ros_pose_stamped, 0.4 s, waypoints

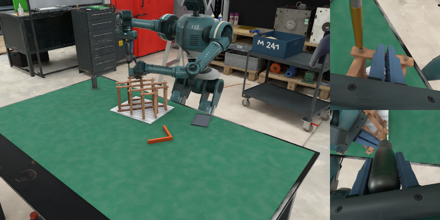R 426 -225 350, -1 0 -100, 33 -94 0, 34. L 399 -198 186, -47 -71 -52, -83 56 0, 4. Base. Camera 1646 1099 821, -69 -57 -44, -64 76 1
right_pose: {position: {x: 0.4260, y: -0.2252, z: 0.3496}, orientation: {x: 0.986, y: 0.167, z: -0.003, w: 0.001}}
right_gripper: {position: 0.0344}
left_pose: {position: {x: 0.3985, y: -0.1978, z: 0.1859}, orientation: {x: 0.409, y: -0.769, z: 0.233, w: 0.432}}
left_gripper: {position: 0.0040}
base: {forward: 0.0000, left: 0.0000, turn_left: 0.000}

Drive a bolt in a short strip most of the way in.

right_pose: {position: {x: 0.4260, y: -0.2229, z: 0.3440}, orientation: {x: 0.986, y: 0.167, z: -0.003, w: 0.002}}
right_gripper: {position: 0.0004}
left_pose: {position: {x: 0.3978, y: -0.1977, z: 0.1800}, orientation: {x: 0.412, y: -0.771, z: 0.228, w: 0.429}}
left_gripper: {position: 0.0070}
base: {forward: 0.0000, left: -0.0002, turn_left: 0.000}
